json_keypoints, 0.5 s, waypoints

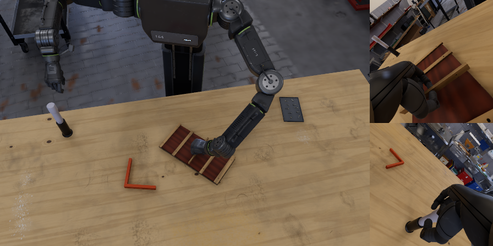R 373 -420 251, 0 0 -100, 97 26 0, 12, tips 14 22 90, 14 56 92, 5 36 62, -8 34 55, -18 33 50. L 450 158 30, -4 -8 -100, 37 93 -9, 0, tips 15 -32 90, 16 -45 91, 5 -37 54, -8 -36 48, -18 -35 44. Base. Camera 1072 195 1200, -54 -8 -84, -17 99 1
{"right": {"points": [373.6, -420.5, 371.3, 357.9, -424.0, 251.3, 388.6, -415.8, 251.2], "thumb": [13.9, 22.1, 90.3], "index": [14.3, 56.5, 91.6], "middle": [5.4, 36.4, 62.3], "ring": [-8.3, 33.6, 55.3], "little": [-17.9, 32.9, 50.2]}, "left": {"points": [455.3, 168.1, 150.0, 454.1, 167.7, 29.6, 446.8, 149.2, 31.4], "thumb": [14.7, -31.5, 90.1], "index": [15.7, -45.2, 91.4], "middle": [5.4, -37.2, 53.7], "ring": [-8.3, -35.7, 47.9], "little": [-18.2, -34.9, 43.6]}, "base": [0.0, 0.0, 0.000]}

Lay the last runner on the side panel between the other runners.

{"right": {"points": [373.6, -420.9, 370.8, 358.2, -424.4, 250.8, 388.9, -416.2, 250.9], "thumb": [13.8, 21.8, 90.1], "index": [14.9, 57.3, 91.6], "middle": [5.4, 36.4, 62.4], "ring": [-8.3, 33.6, 55.4], "little": [-17.8, 32.9, 50.3]}, "left": {"points": [455.0, 167.9, 144.0, 454.2, 167.7, 23.6, 446.7, 149.2, 25.4], "thumb": [15.5, -35.4, 88.1], "index": [16.2, -41.2, 89.4], "middle": [5.3, -37.3, 53.4], "little": [-17.4, -34.1, 43.3]}, "base": [0.0, 0.2, 0.000]}
